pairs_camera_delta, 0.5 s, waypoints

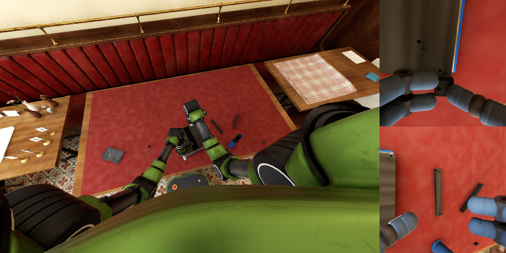R 79 -60 899, 50 -3 87, 59 -72 -37, 47, tips 0 -32 130, 12 31 131, -12 32 131. L -52 202 937, 0 45 89, 42 81 -41, 8, tips 0 12 129, 12 -13 130, -12 -13 130. Base. Camera 1737, 0 -44 -90

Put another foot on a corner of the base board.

R: position x=+0 y=+0 z=+0 rotation rx=+0.0 ry=-0.4 rz=+0.0 grip=+1 thumb thumb_x=+0 thumb_y=-1 thumb_z=-1 index index_x=+0 index_y=+0 index_z=+0 middle middle_x=+0 middle_y=-1 middle_z=+0 | L: position x=+8 y=+1 z=+12 rotation rx=-1.7 ry=+0.4 rz=-1.1 grip=-8 thumb thumb_x=+0 thumb_y=-6 thumb_z=-3 index index_x=+0 index_y=+6 index_z=-3 middle middle_x=+0 middle_y=+5 middle_z=-3 | base forward=+0 left=-1 turn_left=+0.0
